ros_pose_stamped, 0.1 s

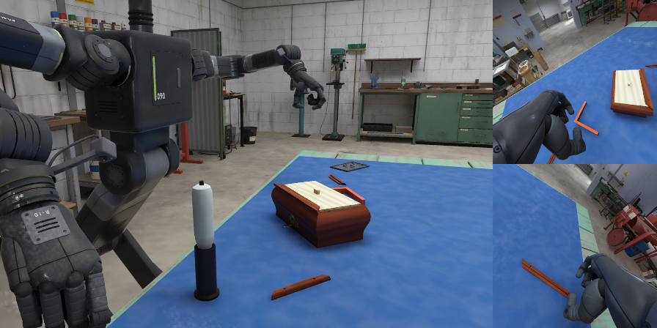R 348 -628 138, 1 2 -100, 91 -41 0, 19, tips 17 23 106, 17 71 108, 6 43 74, -10 40 66, -21 39 60. L 390 332 281, -4 -26 -97, -98 18 0, 16, tips 17 -25 106, 17 -69 108, 6 -44 75, -10 -40 66, -22 -40 59. Base. Camera 639 -885 401, -35 91 -24, 93 36 -1
right_pose: {position: {x: 0.3480, y: -0.6276, z: 0.1381}, orientation: {x: -0.839, y: -0.544, z: -0.009, w: 0.008}}
right_gripper: {position: 0.0195}
right_thumb: {thumb_x: 0.0170, thumb_y: 0.0226, thumb_z: 0.1061}
right_index: {index_x: 0.0168, index_y: 0.0707, index_z: 0.1078}
right_middle: {middle_x: 0.0062, middle_y: 0.0435, middle_z: 0.0742}
right_ring: {ring_x: -0.0098, ring_y: 0.0403, ring_z: 0.0661}
right_little: {little_x: -0.0213, little_y: 0.0390, little_z: 0.0596}
left_pose: {position: {x: 0.3895, y: 0.3318, z: 0.2812}, orientation: {x: 0.636, y: -0.760, z: 0.086, w: 0.099}}
left_gripper: {position: 0.0160}
left_thumb: {thumb_x: 0.0173, thumb_y: -0.0254, thumb_z: 0.1059}
left_index: {index_x: 0.0169, index_y: -0.0690, index_z: 0.1080}
left_middle: {middle_x: 0.0063, middle_y: -0.0438, middle_z: 0.0745}
left_ring: {ring_x: -0.0098, ring_y: -0.0404, ring_z: 0.0661}
left_little: {little_x: -0.0215, little_y: -0.0396, little_z: 0.0593}
base: {forward: 0.0000, left: 0.0000, turn_left: 0.000}

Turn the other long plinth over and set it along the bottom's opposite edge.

right_pose: {position: {x: 0.3443, y: -0.6495, z: 0.1065}, orientation: {x: -0.849, y: -0.528, z: -0.002, w: 0.003}}
right_thumb: {thumb_x: 0.0171, thumb_y: 0.0224, thumb_z: 0.1061}
right_index: {index_x: 0.0166, index_y: 0.0708, index_z: 0.1078}
right_middle: {middle_x: 0.0062, middle_y: 0.0435, middle_z: 0.0743}
right_ring: {ring_x: -0.0098, ring_y: 0.0403, ring_z: 0.0662}
right_little: {little_x: -0.0209, little_y: 0.0390, little_z: 0.0591}
left_pose: {position: {x: 0.3896, y: 0.3314, z: 0.2812}, orientation: {x: 0.637, y: -0.760, z: 0.085, w: 0.099}}
left_gripper: {position: 0.0166}
left_thumb: {thumb_x: 0.0166, thumb_y: -0.0246, thumb_z: 0.1063}
left_index: {index_x: 0.0167, index_y: -0.0690, index_z: 0.1080}
left_middle: {middle_x: 0.0063, middle_y: -0.0439, middle_z: 0.0738}
left_ring: {ring_x: -0.0099, ring_y: -0.0405, ring_z: 0.0661}
left_little: {little_x: -0.0214, little_y: -0.0396, little_z: 0.0593}
base: {forward: 0.0000, left: -0.0002, turn_left: 0.000}
